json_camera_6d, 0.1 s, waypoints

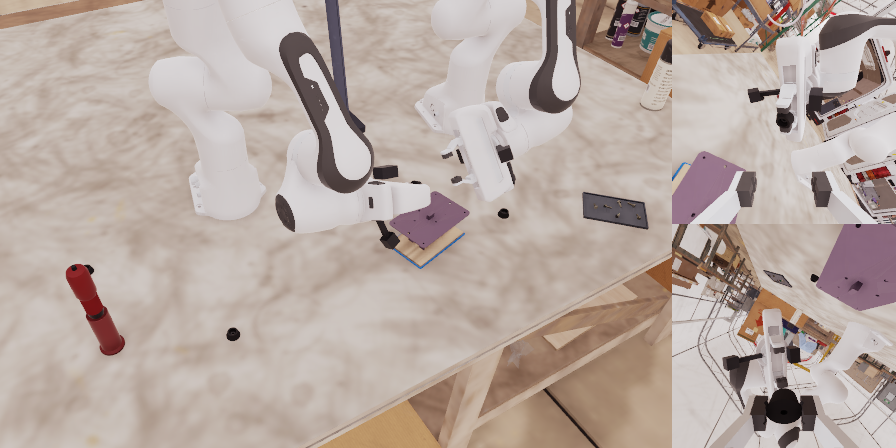R 152 -70 1098, 86 -18 48, -50 -12 86, 26. L 238 -117 1134, -87 45 -21, -39 -88 -25, 46. Camera 1705, 0 -72 -70
{"right": {"position": [0.152, -0.070, 1.098], "rotation": [0.099, 0.975, 0.199, -0.502, -0.124, 0.856], "gripper": 0.026}, "left": {"position": [0.238, -0.117, 1.134], "rotation": [0.297, 0.137, -0.945, -0.393, -0.884, -0.252], "gripper": 0.046}}

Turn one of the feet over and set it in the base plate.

{"right": {"position": [0.146, -0.084, 1.096], "rotation": [0.238, 0.927, 0.289, -0.423, -0.168, 0.890], "gripper": 0.014}, "left": {"position": [0.224, -0.114, 1.125], "rotation": [0.421, 0.172, -0.890, -0.243, -0.925, -0.294], "gripper": 0.046}}
